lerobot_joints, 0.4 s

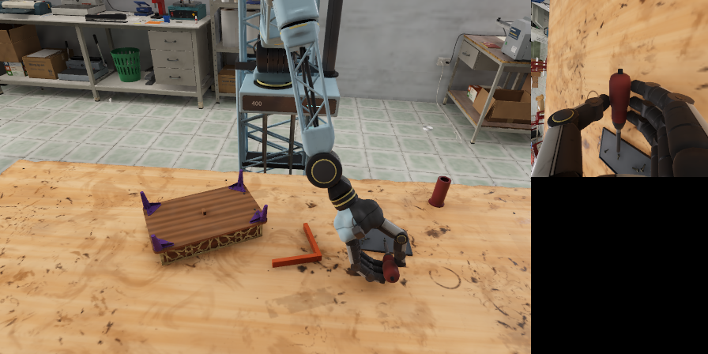R joints -3 48 14 109 102 23 6, 756 314 67, 33 60 -73, 4 -78 -63, 29, tips 0 -27 175, 30 25 177, 0 26 177, -30 24 178. Torso joints 483. Camera 1359 60 702, -83 -6 -56, -8 100 2
{"j1.pos": -2.6, "j2.pos": 48.0, "j3.pos": 14.0, "j4.pos": 109.0, "j5.pos": 102.4, "j6.pos": 23.0, "j7.pos": 6.4, "grip.pos": 19, "thumb_x.pos": 0.0, "thumb_y.pos": -26.9, "thumb_z.pos": 175.4, "index_x.pos": 30.3, "index_y.pos": 24.9, "index_z.pos": 177.3, "middle_x.pos": 0.0, "middle_y.pos": 25.7, "middle_z.pos": 177.3, "ring_x.pos": -30.3, "ring_y.pos": 23.6, "ring_z.pos": 177.5, "t1.pos": 482.8}

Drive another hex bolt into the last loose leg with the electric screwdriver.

{"j1.pos": -3.2, "j2.pos": 47.8, "j3.pos": 13.5, "j4.pos": 110.9, "j5.pos": 106.9, "j6.pos": 23.8, "j7.pos": 2.1, "grip.pos": 9, "thumb_x.pos": 0.0, "thumb_y.pos": -8.0, "thumb_z.pos": 168.8, "index_x.pos": 30.3, "index_y.pos": 14.2, "index_z.pos": 174.0, "middle_x.pos": 0.0, "middle_y.pos": 15.7, "middle_z.pos": 174.3, "ring_x.pos": -30.3, "ring_y.pos": 12.7, "ring_z.pos": 173.7, "t1.pos": 482.9}
